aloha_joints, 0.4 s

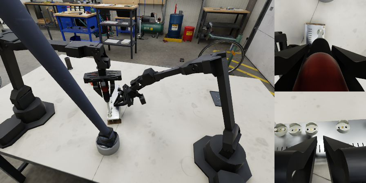R joints 62 26 99 60 39 86, 208 44 52, -27 65 -71, 92 39 0, 9. L joints 81 13 81 0 85 104, 131 48 182, 0 -1 -100, -40 92 -1, 34. Camera -310 -211 571, 77 20 -60, 26 -97 1
[1.405, 0.230, 1.410, 0.000, 1.489, 1.811, 0.52, 1.082, 0.462, 1.726, 1.042, 0.683, 1.501, 0.14]

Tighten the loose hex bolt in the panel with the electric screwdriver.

[1.405, 0.226, 1.385, 0.000, 1.516, 1.812, 0.36, 1.082, 0.462, 1.726, 1.042, 0.683, 1.501, 0.14]
